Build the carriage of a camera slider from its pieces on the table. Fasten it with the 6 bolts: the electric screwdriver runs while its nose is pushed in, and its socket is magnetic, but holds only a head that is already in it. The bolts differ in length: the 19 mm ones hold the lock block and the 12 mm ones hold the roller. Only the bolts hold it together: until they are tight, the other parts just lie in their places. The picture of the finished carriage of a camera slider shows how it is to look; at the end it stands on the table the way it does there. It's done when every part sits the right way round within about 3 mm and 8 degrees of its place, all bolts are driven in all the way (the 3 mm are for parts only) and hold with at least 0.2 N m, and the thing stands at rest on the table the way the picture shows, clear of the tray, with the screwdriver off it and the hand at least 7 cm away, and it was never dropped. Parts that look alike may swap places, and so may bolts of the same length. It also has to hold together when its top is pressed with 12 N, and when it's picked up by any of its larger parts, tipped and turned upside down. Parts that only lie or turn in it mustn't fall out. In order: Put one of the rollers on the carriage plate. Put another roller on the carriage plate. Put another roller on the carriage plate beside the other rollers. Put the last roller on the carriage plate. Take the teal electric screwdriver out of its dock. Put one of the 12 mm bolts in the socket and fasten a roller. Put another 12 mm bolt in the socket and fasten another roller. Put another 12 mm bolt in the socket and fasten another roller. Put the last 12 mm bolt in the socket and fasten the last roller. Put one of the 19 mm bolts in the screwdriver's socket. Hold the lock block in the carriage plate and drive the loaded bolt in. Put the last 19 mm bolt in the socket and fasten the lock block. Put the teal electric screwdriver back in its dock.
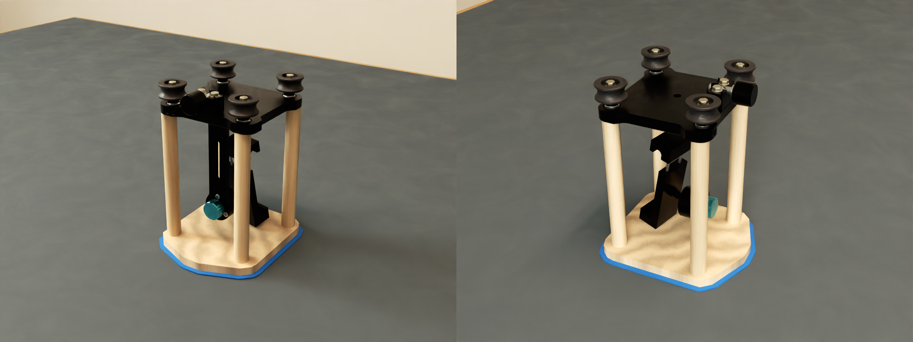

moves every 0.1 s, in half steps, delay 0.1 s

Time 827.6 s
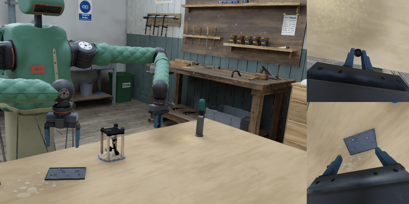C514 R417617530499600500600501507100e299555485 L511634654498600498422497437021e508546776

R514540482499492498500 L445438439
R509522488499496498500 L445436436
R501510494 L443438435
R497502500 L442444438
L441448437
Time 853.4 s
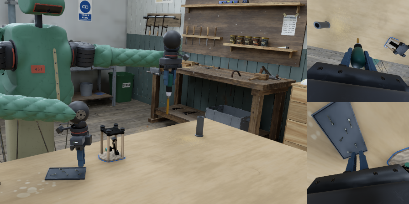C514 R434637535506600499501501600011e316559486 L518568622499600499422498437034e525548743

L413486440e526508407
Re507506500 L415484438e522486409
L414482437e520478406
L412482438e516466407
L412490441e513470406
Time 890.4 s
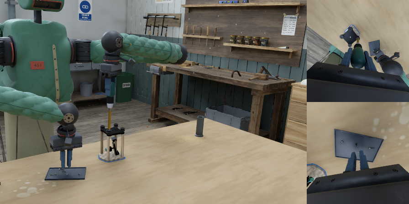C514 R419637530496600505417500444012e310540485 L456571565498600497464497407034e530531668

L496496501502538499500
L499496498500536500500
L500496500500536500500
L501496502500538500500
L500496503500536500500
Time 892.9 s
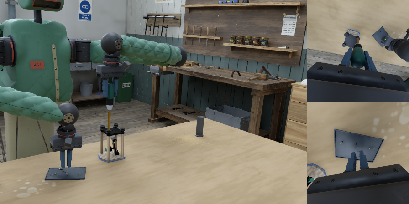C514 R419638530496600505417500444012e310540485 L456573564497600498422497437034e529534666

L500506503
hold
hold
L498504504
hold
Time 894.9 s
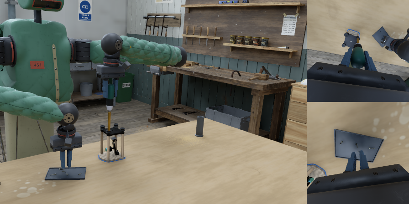C514 R419638530496600505417500444012e310540485 L456574565497600498422496437034e529535667

hold
L498506504
hold
hold
L498506501
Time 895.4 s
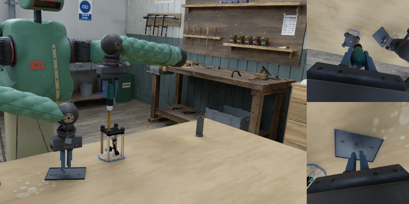C514 R419638530496600505417500444012e310540485 L456574565497600498422496437034e530535667

hold
hold
hold
hold
hold
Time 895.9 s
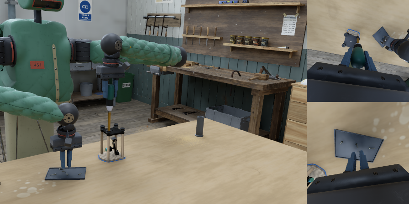C514 R419638530496600505417500444012e310540485 L456574565497600498422497437034e529535666

hold
hold
hold
hold
hold
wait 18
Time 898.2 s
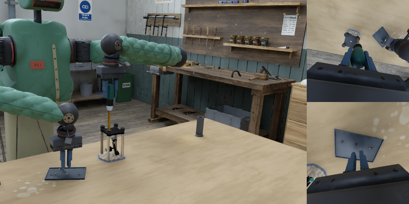C514 R419638530496600505417500444012e310540485 L456574565497600498422497437034e529535666

hold
hold
hold
hold
hold
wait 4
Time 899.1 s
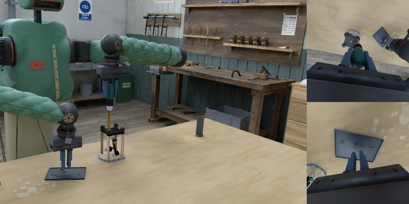C514 R419638530496600505417500444012e310540485 L456574565497600498422497437034e529535666

hold
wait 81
R498498501500500500540
R498496501500494500540
R500496500499486498540 L500502503500498500500
R500494500500470497540 L500500503500496500500
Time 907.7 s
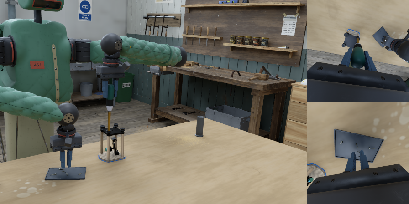C514 R419638530496600505417500444013e310540485 L456574565497600498422497437034e529535666

R499494498500454497540 L498496501500496500500
R499490496502440496536 L498492501502496499500
R499488496501428494500e507492500 L497490502
R499488496501422494500 L498488504
R500486497499422496500 L498486504e500496497
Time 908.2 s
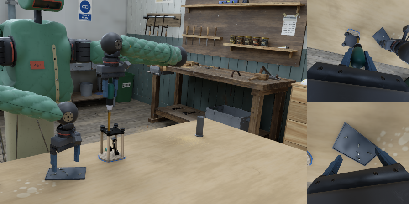C514 R419636529497600505453503412100e310538485 L456573564497600499424497435034e529535666

R499486496499420496500 L500486503
R500490497501422494500
R499494496502422496500
R502488493500420497500
R501490494499422496500e510492500 L498496501
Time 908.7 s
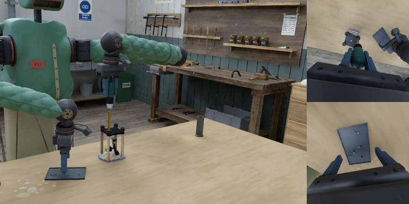C514 R419634527498600504526504404100e309535485 L456572565498600499424497435034e529533666

R500490497499422496500 Le499506498
R500488497498422497500
R500490497499422498500
R501488494499422498500
R501488494499422498500
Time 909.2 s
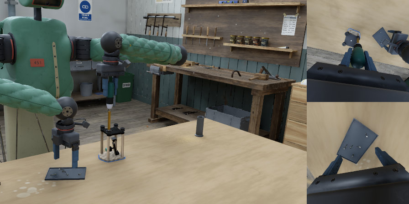C514 R420631525499600502585502447100e310532485 L456572565498600499424497435034e529533666

R500488497499426498500
R500488497499434498500e507494502
R499492498499450498500
R499494498500466500500
R500494500500482500500
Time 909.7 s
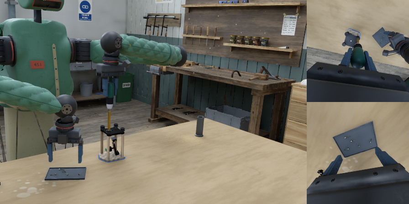C514 R421630524499600500600501508100e309530485 L456572565498600499424497435034e529534666

R498498501500494500500
hold
hold
hold
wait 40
R500498503500502500460
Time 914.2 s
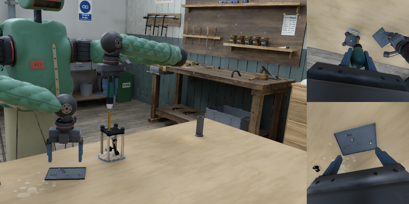C514 R421629523499600500599501516100e309529485 L456572565498600499424497435034e529534666

R498498504500508500460
R498498504500518500460
R498500504500534500460e510506500
R498502504500548500460
R496502505501562502460
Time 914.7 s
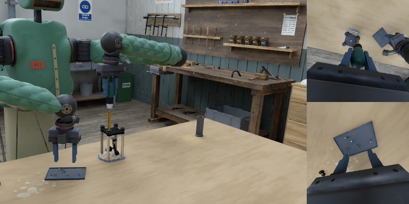C514 R421630524499600501600501497046e309530485 L456572565498600499424497435034e529534666

R495502506501572502476
R496500508501574502500e510510500
R499502508501576502500
R499502508500576503500
R496504508500576503500e510516500
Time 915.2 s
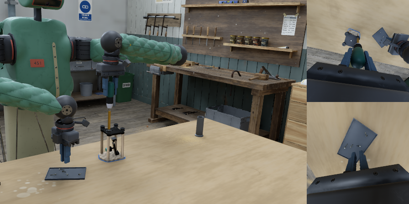C514 R420631525499600502575503434011e309532485 L456572565498600499424497435034e529533666

R498500507500576503500
R498502507500574503500
R496504508500574503500e510514500
R498502507500576503500
R498500507498576504500
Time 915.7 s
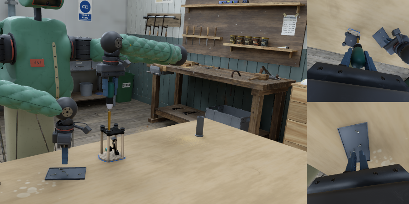C514 R419632527498600503513504401011e309534485 L456572565498600499424497435034e529533666

R496502508499576506500e510512500
R496502508499576506500
R498502507498576504500
R498502507498570504500e507512500
R496506505500562503500
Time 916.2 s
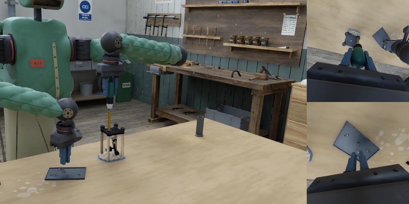C514 R418633529497600504445502417011e309537485 L456572565498600499424497435034e529533666

R498508504500546503500
R498508504500530503500
R498512504498518501500
R500510503
R500506503
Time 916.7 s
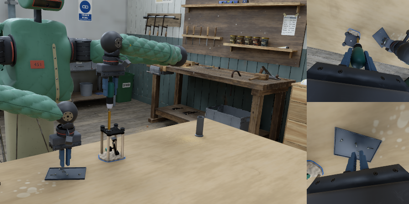C514 R418637530496600505421500439011e309539485 L456572565498600499424497435034e529534666

R500504503
R498502501500500500500
hold
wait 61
R501500502
R502506499500498500500
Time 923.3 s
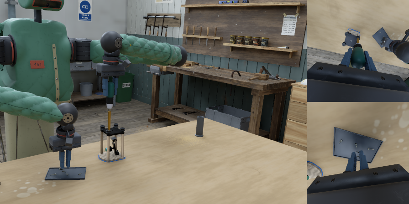C514 R418638530496600505421500439011e310540485 L456572565498600499424497435034e529534666

R502512499
R503514498500498500500e516508501
R502514496500496500500
R502512496
R502510499
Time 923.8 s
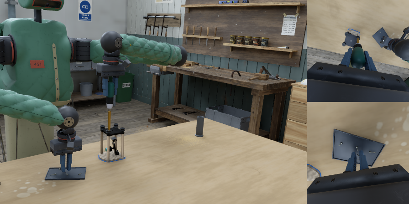C514 R419641529496600505423500437011e311541485 L456572564498600499424497435034e529534666

R500504500500498500500
hold
R500498503
hold
hold
hold
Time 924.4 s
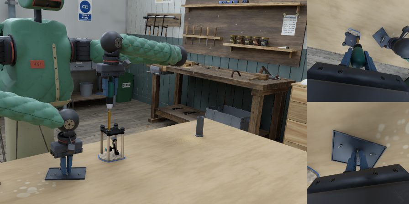C514 R420643528496600505423500436011e312542485 L456572565498600499424497435034e529534666

hold
R498498501
R498498501499500498500
R498500501
hold
R498500501
R500502503
R498502504
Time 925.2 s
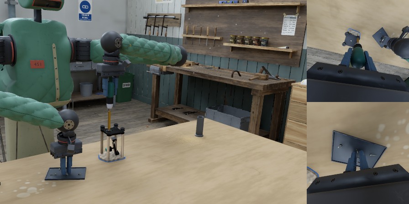C514 R420644528496600504423500436011e312542485 L456572565498600499424497435034e529534666

R498502504
R498502501
R498498501
hold
hold
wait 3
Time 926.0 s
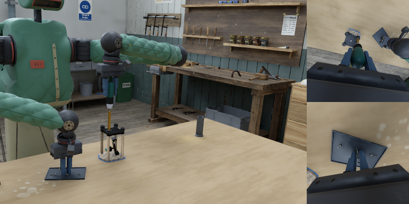C514 R419644529496600504423500436011e312543485 L456572565498600499424497435034e529534666

R498498501500500500489
hold
hold
hold
hold
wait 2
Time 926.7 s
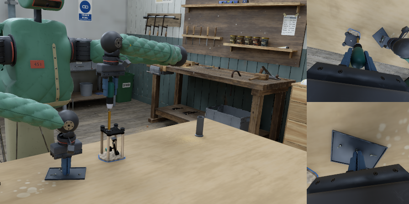C514 R419644529496600505423500436002e312543485 L456572565498600499424497435034e529534666

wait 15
R498496501
R500492500
R500486500
R500480503
R499474506502498496500
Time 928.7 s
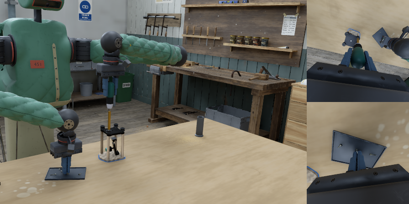C514 R419643528496600505423500436002e311542485 L456572565498600499424497435034e529534666

R502468506504490492500
R505466506511480485500
R507464512515468474500 L498494501
R509462516519458461500 L497490502
R510460517520450453500e428526503 L497488502
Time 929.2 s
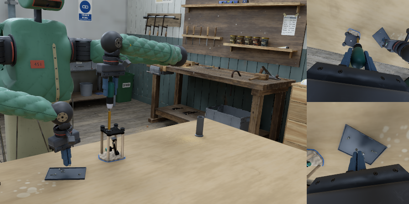C514 R421635530507599512435514426002e303542485 L456572565497600499424497435034e529534666

R511460519520446446500 L493486498e496500488
R514458519515448442500e428542510 L488482491
R516456518509450438500 L476476481e492492462
R515460521506452434500e440552517 L458478469500502500500
R514466522505456432500 L442484458e476500423
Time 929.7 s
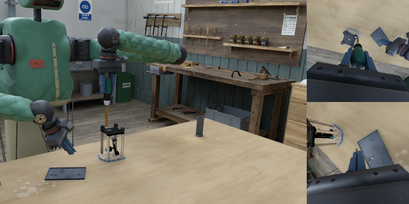C514 R425623535544581540498545411002e283548487 L452567561497600499424497435034e528531662

R511466519501462434500e449578522 L436480447500502500500
R513458518497468435500 L435472446500504500500
R511464519494474435500 L440478452
R511472522494476438500 L449488461497502500500
R513468518493480440500 L459488468
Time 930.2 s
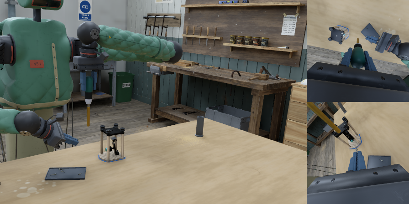C514 R428615540567547557550528418002e269566493 L435564547498600500423498437034e521527641

R513470518493484443500 L469494478498502501500
R511478515494490455500 L483500487
R505484511496496468500 L495504496
R503490508498498484500 L500504503
L501502504
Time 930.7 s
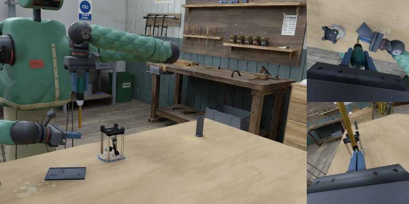C514 R431609543575522563564499423002e264587501 L430564542497600499422497438034e517527633

hold
R500496503500500500500
R500496503 L500496503
hold
hold
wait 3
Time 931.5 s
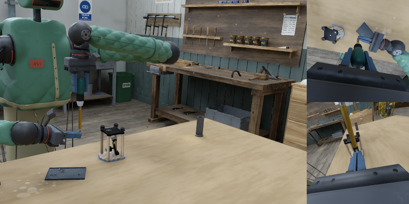C514 R431609543575521563565499424002e264588502 L430565543497600499422497438034e517528633

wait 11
L500498503
L500502503
L501506502
L501506502
L501504504
L501500504
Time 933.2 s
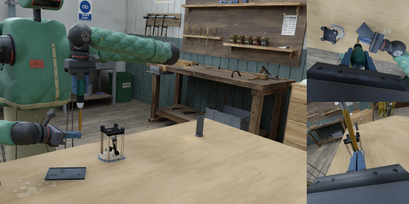C514 R431609543575521563565499424002e264588502 L430566542497600499422497438034e517529633

L500496503
hold
R500496503
L501496504
hold
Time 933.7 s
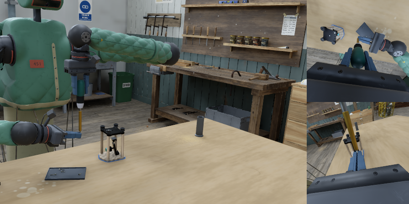C514 R431609543575521563565499424002e264588502 L430567542498600499422497438034e517529633

hold
hold
hold
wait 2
L500498507
hold
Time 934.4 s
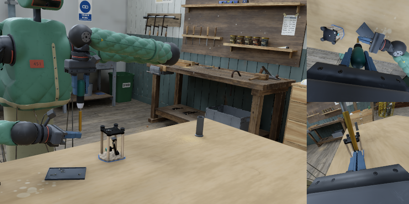C514 R431609543575521563565499424002e264588502 L430567542497600499422497438034e517529633

L498498507
L497498502
L498498497
L502498496503510500500
L507498500500528500500
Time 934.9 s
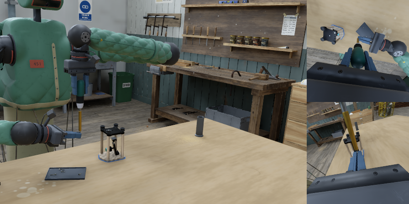C514 R431609543575521563565499424002e264588502 L430567542498600499421498438034e517529633

L506498505498544501500
L503498510499552498500
L498498511499556498500
L495498506500556497500
L494498502502556499500
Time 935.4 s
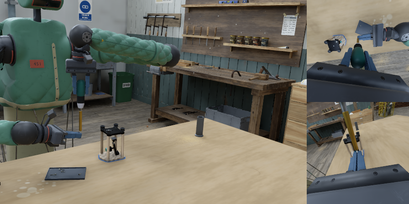C514 R431609543575521563565499424001e264588502 L430567543497600499403497478034e517531634

L496498498502556499500e493506488
L502498499503552500500
L504498502501546502500
L505498504
L502498506499488498500
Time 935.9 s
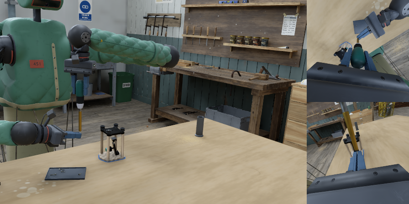C514 R431609543575521563565499424002e264588502 L430567543497600501402497522034e516532632

L500498507499462498500
L499498506500448497500
L498498504502442499500e496496495
Re507508502 L500498503502438499500
L500498503500438500500
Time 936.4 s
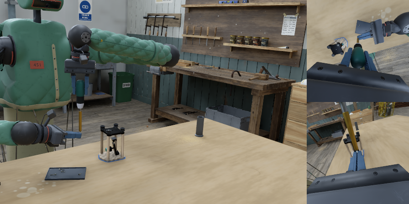C514 R431609543575521563565499424001e264589501 L430567543497600500401497483034e516531633

L501494504500440500500
L499502506500442500500
L500496503500442500500
L500498503500442500500
L500498503500448500500
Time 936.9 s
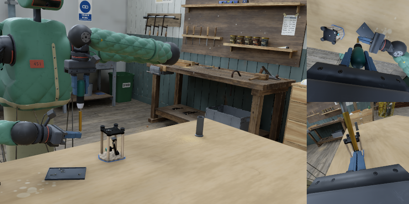C514 R431609543575521563565499424001e264588502 L430567542498600498426497433034e517529633

L500498503500464500500
hold
L501498504500496500500
hold
hold
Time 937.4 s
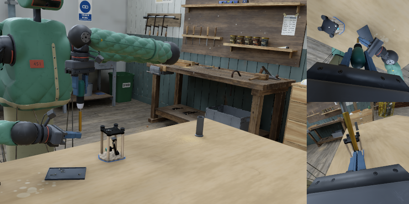C514 R431609543575521563565499424002e264588502 L430567542498600498442497418034e517528633

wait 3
L498496507
L496496505
L494496502
L496498498
L502498496
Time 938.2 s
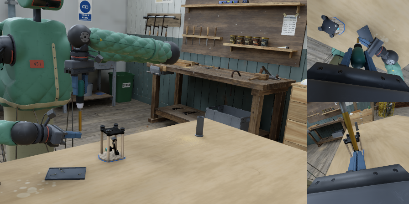C514 R431609543575521563565499424002e264588502 L430567542499600498442498418034e516528633

L507498500500508503500
L508498507498526501500
L504496512498544501500
L498496511499552498500
L493498508502554499500
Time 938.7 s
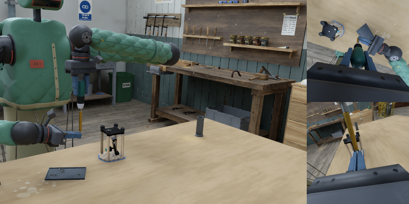C514 R431609543575521563565499424002e264588502 L431567543497600498428497430034e517530634

L494498502502554499500
L496498498503554500500e495508489
L500498497504554502500
L503498498501552502500
L505498504498548501500
